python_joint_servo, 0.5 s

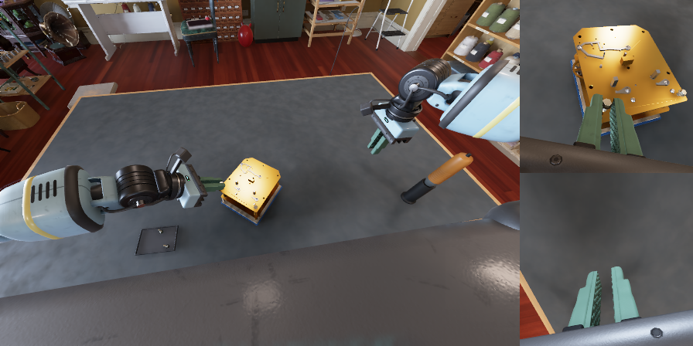R joints 101 66 -84 96 -95 87 -58, 491 -415 173, 0 0 -100, 100 -3 0, 14. L joints 90 49 -96 116 -121 27 10, 464 64 125, 32 -71 -63, -91 -41 0, 11. Torso joints 448. Camera 161 -11 592, 57 -9 -82, -15 -99 0
right.servo_j([1.769, 1.151, -1.467, 1.681, -1.653, 1.522, -1.009])
right.gripper.move(0.014)
left.servo_j([1.578, 0.854, -1.670, 2.032, -2.112, 0.467, 0.182])
left.gripper.move(0.011)
torso.move(0.448)

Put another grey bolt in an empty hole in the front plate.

right.servo_j([1.769, 1.150, -1.468, 1.680, -1.653, 1.522, -1.009])
left.servo_j([1.550, 0.845, -1.673, 2.007, -2.128, 0.447, 0.172])
left.gripper.move(0.000)
